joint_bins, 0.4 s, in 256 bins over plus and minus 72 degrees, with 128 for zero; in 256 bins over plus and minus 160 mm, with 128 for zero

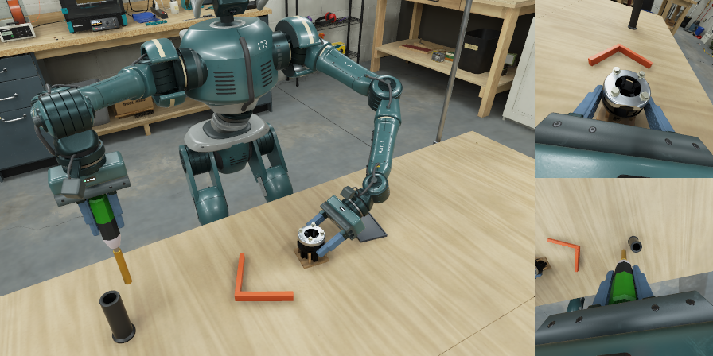R joints 97 56 -77 66 86 -109 10, 521 -449 290, 0 0 -100, -2 -100 0, 31. L joints 73 24 -107 67 -15 39 -102, 523 -23 47, 0 -89 -45, -100 0 0, 69. Torso joints 360. Base. Camera 1119 -418 721, -75 35 -56, 46 89 -5

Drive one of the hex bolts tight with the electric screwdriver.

129 119 125 143 135 131 154 23 129 128 126 127 130 128 126 128 129 128 128 128
